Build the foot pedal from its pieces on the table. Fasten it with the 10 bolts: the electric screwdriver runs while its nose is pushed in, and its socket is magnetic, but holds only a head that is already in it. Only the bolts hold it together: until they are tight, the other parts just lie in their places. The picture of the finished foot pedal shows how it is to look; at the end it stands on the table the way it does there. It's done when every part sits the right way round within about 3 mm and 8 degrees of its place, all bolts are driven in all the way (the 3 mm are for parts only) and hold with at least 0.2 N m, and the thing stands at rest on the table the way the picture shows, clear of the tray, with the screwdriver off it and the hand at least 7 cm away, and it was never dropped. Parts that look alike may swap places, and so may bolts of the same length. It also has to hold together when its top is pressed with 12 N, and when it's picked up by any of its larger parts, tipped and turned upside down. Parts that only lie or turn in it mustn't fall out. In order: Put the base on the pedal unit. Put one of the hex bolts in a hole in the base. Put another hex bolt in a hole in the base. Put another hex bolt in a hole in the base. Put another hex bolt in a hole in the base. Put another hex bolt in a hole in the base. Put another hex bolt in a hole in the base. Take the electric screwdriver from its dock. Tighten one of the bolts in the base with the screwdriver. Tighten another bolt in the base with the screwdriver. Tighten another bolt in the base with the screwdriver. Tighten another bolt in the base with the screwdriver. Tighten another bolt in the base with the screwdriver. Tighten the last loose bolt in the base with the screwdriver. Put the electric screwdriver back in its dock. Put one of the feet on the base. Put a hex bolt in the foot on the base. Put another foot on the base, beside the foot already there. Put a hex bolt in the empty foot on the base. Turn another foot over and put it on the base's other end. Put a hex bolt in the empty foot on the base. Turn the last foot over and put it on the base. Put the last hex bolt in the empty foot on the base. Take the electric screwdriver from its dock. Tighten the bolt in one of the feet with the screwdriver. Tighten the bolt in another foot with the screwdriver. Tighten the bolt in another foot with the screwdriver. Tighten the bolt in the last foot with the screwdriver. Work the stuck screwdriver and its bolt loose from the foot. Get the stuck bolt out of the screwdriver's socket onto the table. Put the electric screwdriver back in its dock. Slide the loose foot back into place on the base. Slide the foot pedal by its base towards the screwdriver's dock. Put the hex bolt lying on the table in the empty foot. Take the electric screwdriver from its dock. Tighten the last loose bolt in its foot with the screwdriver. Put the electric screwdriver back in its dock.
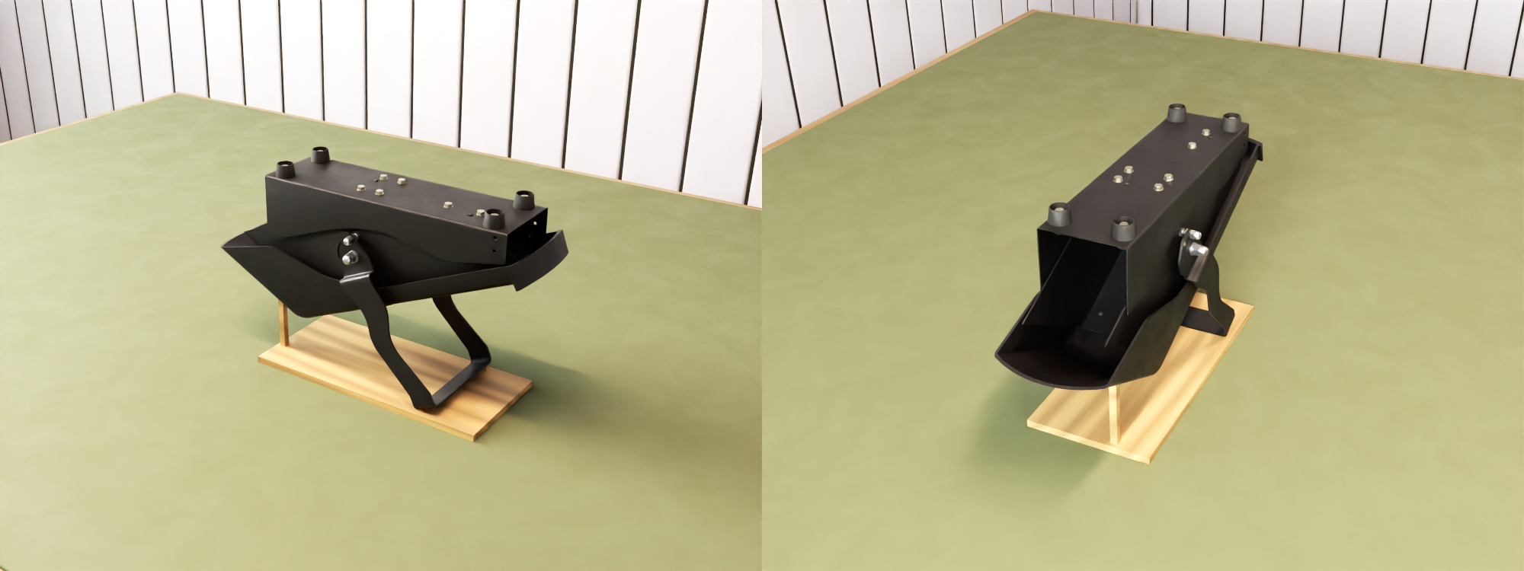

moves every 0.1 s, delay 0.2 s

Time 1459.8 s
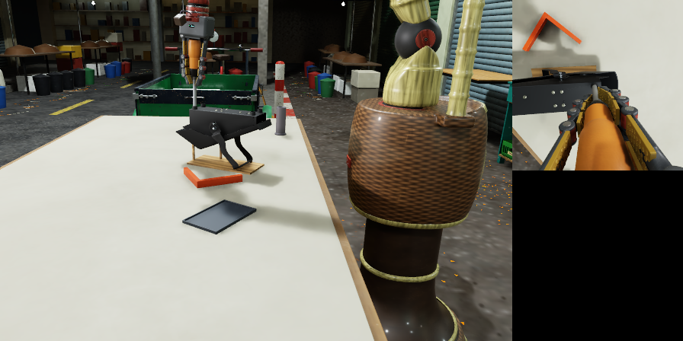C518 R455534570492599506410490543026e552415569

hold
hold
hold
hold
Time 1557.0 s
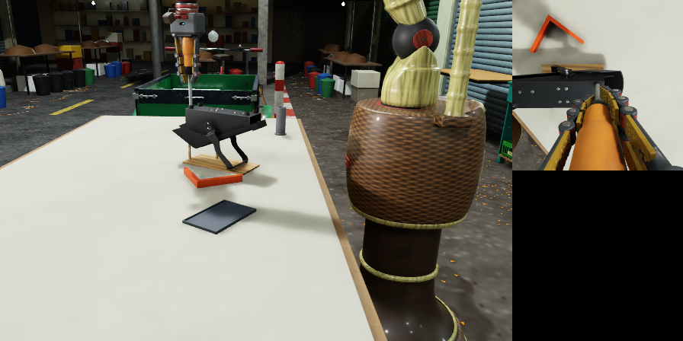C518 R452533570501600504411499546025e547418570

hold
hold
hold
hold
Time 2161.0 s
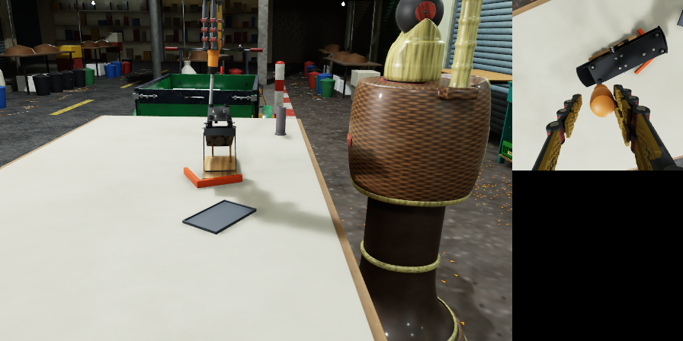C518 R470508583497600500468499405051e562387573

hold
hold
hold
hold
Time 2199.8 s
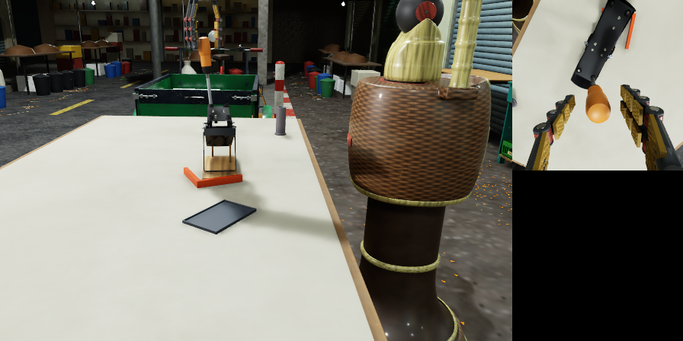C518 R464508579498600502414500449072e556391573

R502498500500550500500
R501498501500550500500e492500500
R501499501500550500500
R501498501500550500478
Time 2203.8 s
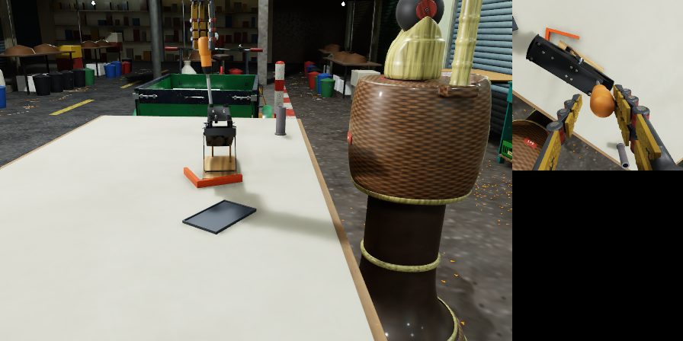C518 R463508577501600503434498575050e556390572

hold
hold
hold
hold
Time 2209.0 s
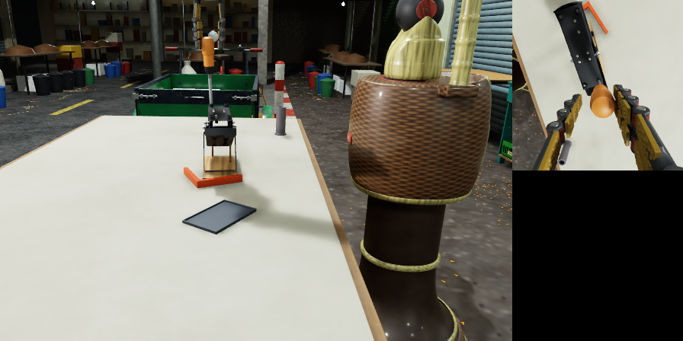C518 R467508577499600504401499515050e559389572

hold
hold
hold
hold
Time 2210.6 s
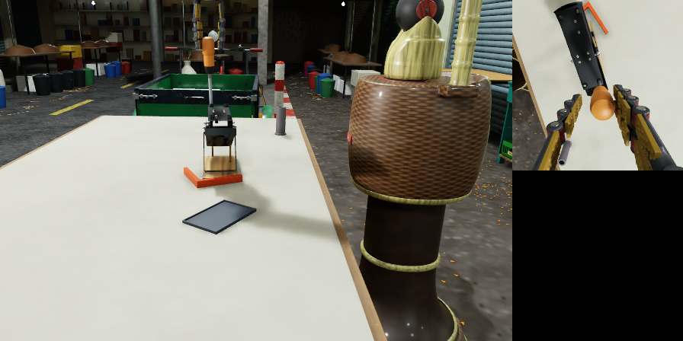C518 R467508576499600503401499515050e559388572

hold
hold
hold
hold
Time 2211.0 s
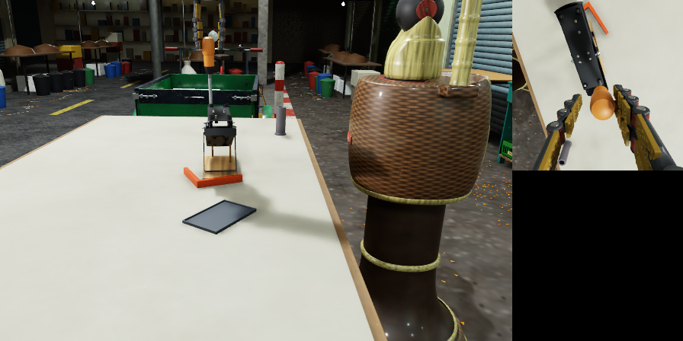C518 R467508576499600503401499515050e559388572

hold
hold
hold
R503498501500494500500
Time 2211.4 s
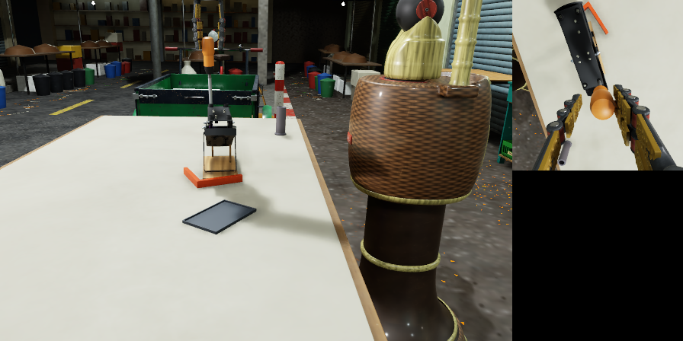C518 R467508576499600504401499515050e559389572

R504499502500486500500
R504499502499481500500
R505499502499480500500
R505499502500480500500
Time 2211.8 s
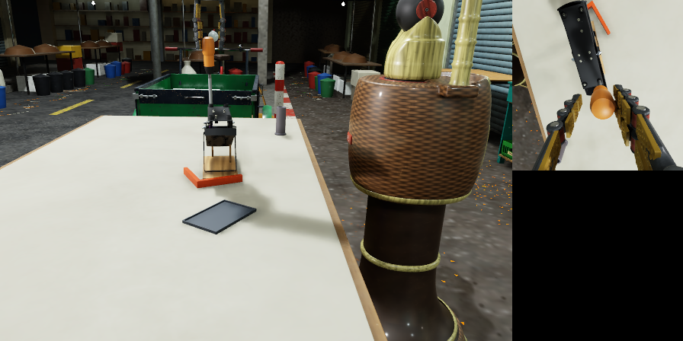C518 R468508577499600504400499507050e560388572

R505499502500480500500
R504498502500480499500
R503498503500480499500
R503498504500480500500
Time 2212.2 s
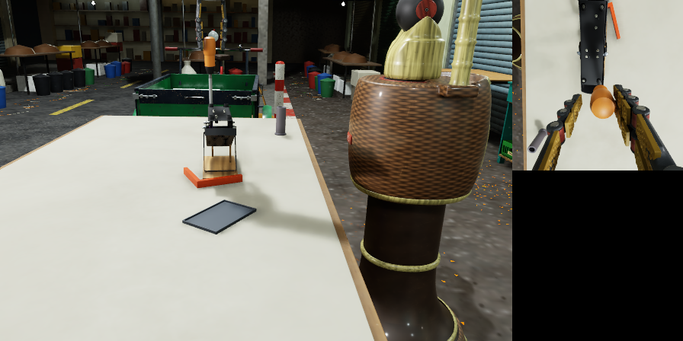C518 R469508578498600503402498479050e561388572

R503498504500481500500
R504498503500487500500
R503498502500494500500
R502499501
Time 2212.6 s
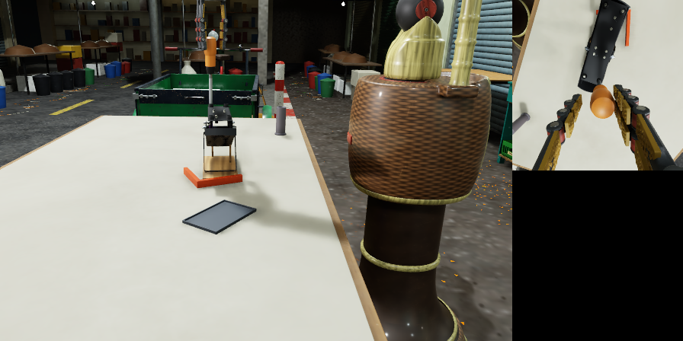C518 R470508579498600502412499453050e561388572

hold
hold
hold
hold
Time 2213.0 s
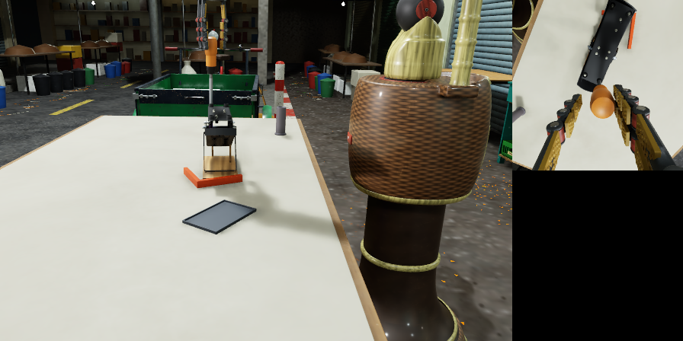C518 R470508579497600502414499448050e561388572

hold
hold
hold
hold
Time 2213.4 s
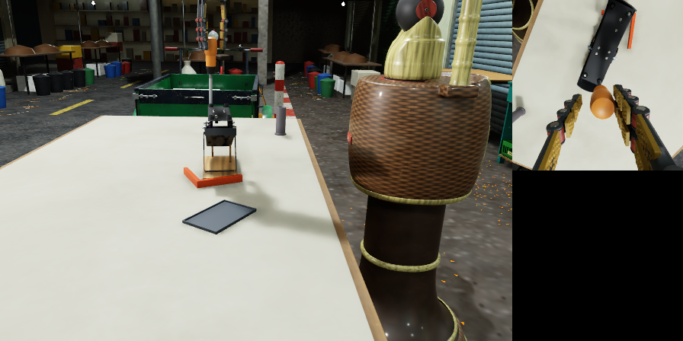C518 R470508579497600502414499448050e561388572

hold
hold
hold
hold
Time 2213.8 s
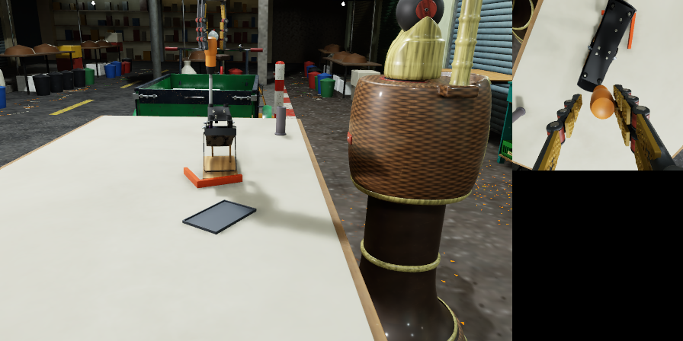C518 R470508579497600502414499448050e561388572

hold
hold
hold
hold
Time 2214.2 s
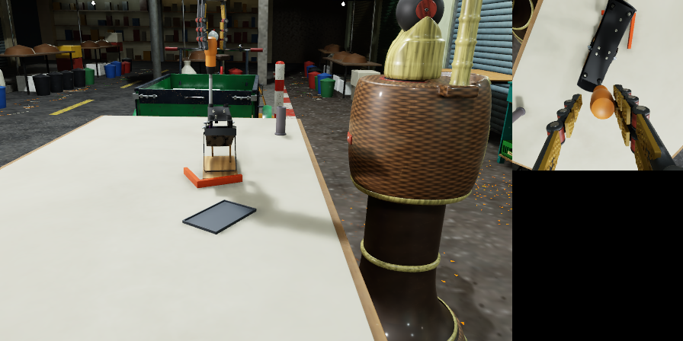C518 R470508579497600502414499448050e561388572

hold
hold
hold
hold
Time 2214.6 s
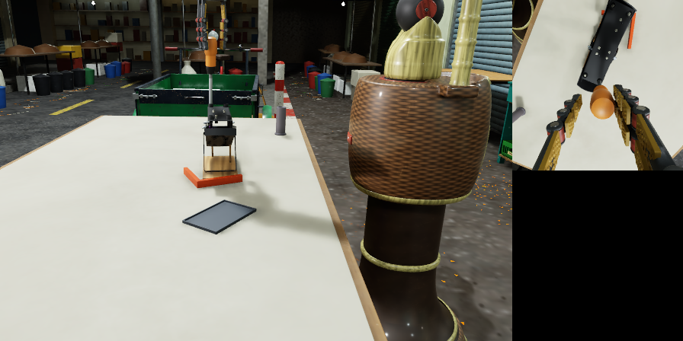C518 R470508579497600502414499448050e561388572

hold
hold
hold
hold
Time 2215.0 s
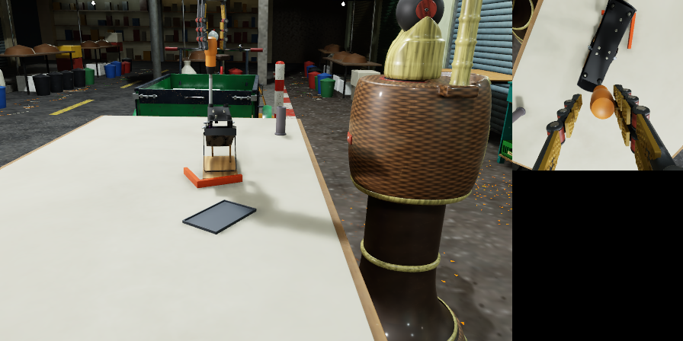C518 R470508579497600502414499448050e561388572

hold
R502498502500498500500
R502498503500492500500
R502498504500485500500
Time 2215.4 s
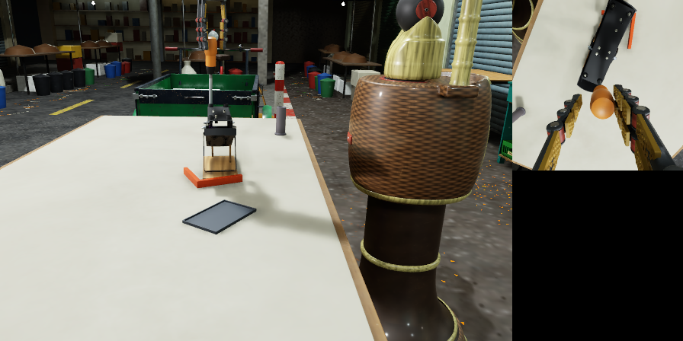C518 R470508579497600502414499448050e561388572

R503498505500481500500
R503499505500480499500
R503499504500480499500
R503499504500480500500
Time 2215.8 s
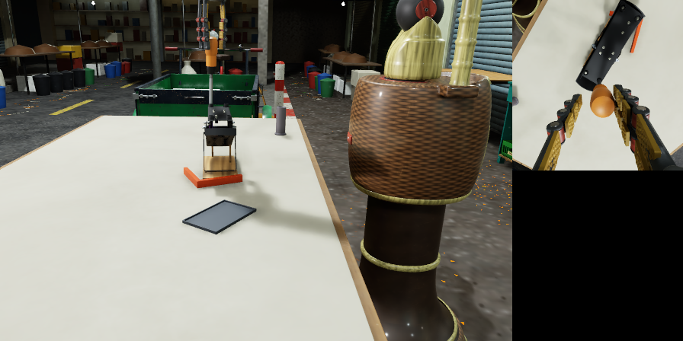C518 R470508581497600501424499435050e562387573

R503499504500480500500
R503499505500480500500
R501499505500480500500
R501499505500481500500
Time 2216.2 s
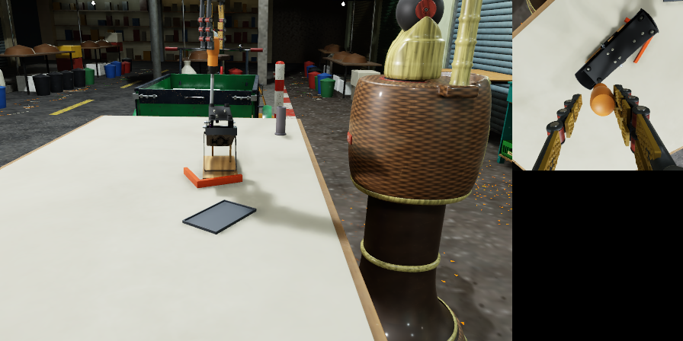C518 R470508582497600501445499416050e562387573

R501499504500487500500
hold
hold
hold
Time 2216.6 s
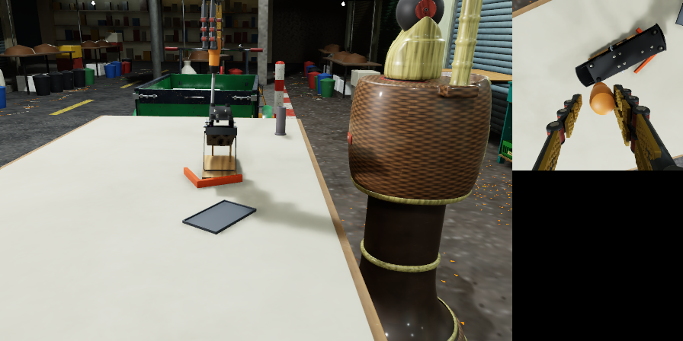C518 R470508584497600500467499406050e562388574

hold
hold
hold
hold
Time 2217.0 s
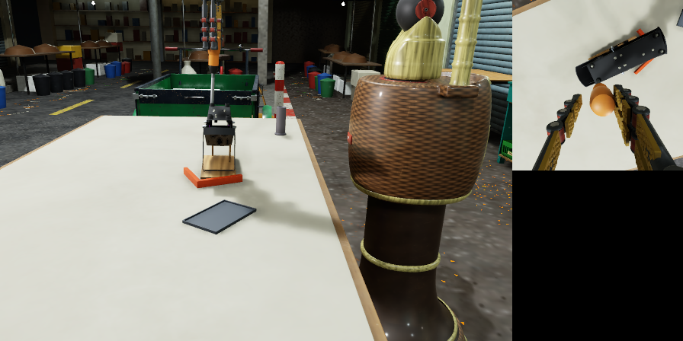C518 R470508584497600500468499405050e561388574

hold
hold
hold
hold
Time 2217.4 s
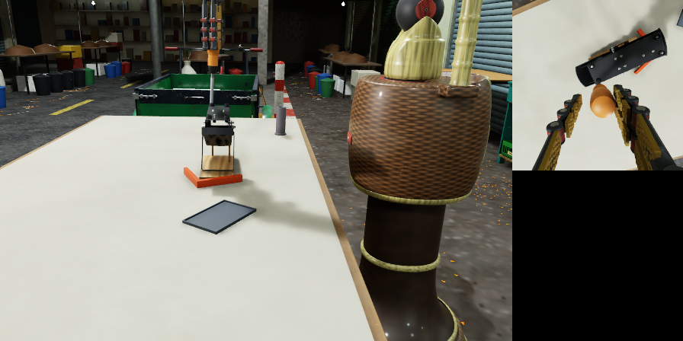C518 R470508584497600500468499405050e562388574

hold
hold
hold
hold
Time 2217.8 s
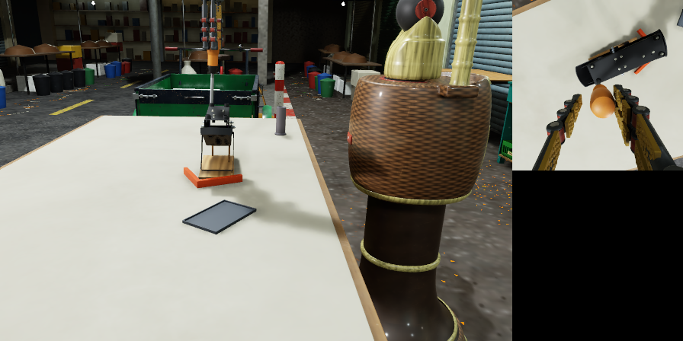C518 R470508584497600500468499405050e562388574

hold
hold
hold
hold
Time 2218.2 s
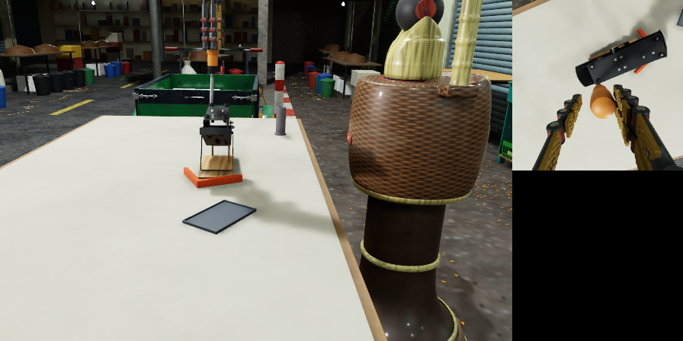C518 R470508584497600500468499405050e562388574

hold
hold
hold
hold
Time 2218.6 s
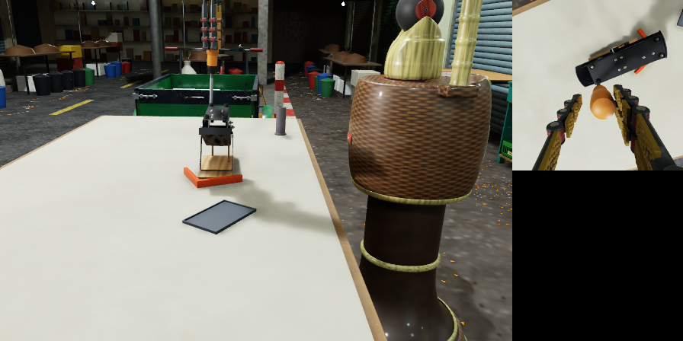C518 R470508584497600500468499405050e561388574

hold
hold
R502498502500496500500
R502498505500489500500
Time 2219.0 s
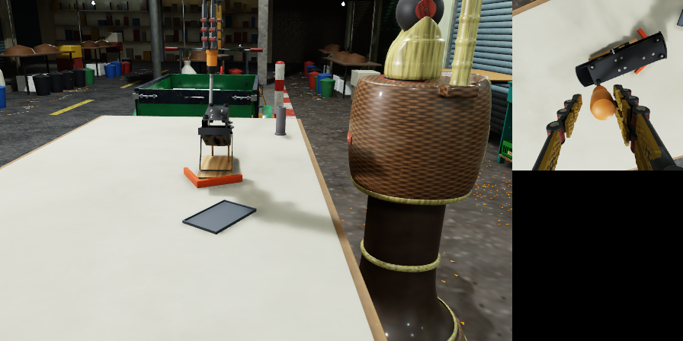C518 R470508584497600500468499405050e562388574

R502499506500482500500
R502499506500480500500
R502499505500480500500
R501499505500480500500
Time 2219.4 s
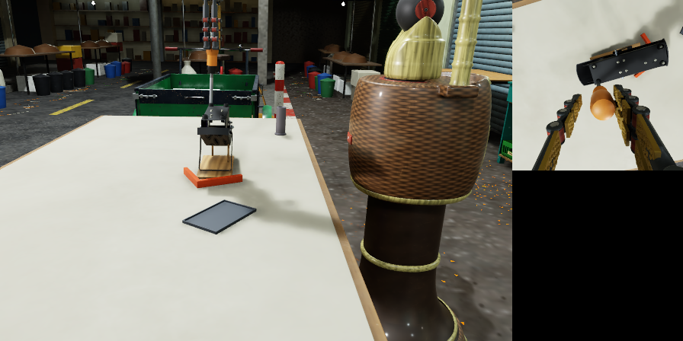C518 R469508585497600499480499402050e562388574

R500499505500479500500
R500498504500479500500
R500498504500480500500
R500498503500480500500
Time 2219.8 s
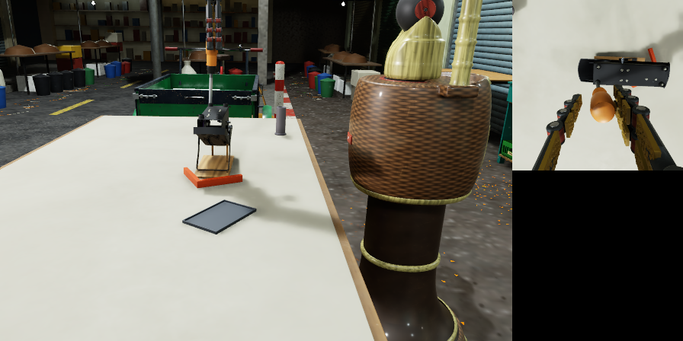C518 R469508586498600499508499400050e561388575

R500498503500484501500
R500498502500491501500
hold
hold
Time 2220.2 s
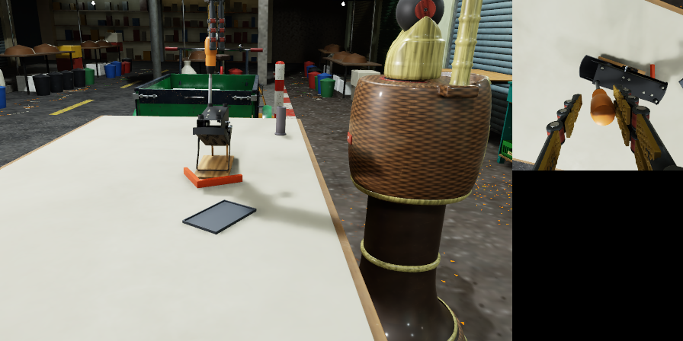C518 R468508587499600498534499406050e561388575

hold
hold
hold
hold
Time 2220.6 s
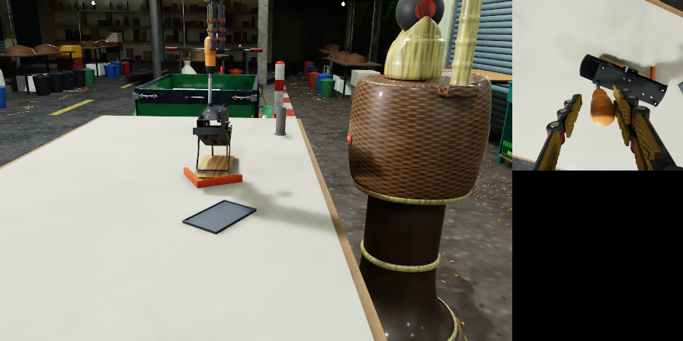C518 R468508587498600499537499407050e561388575

hold
hold
hold
hold
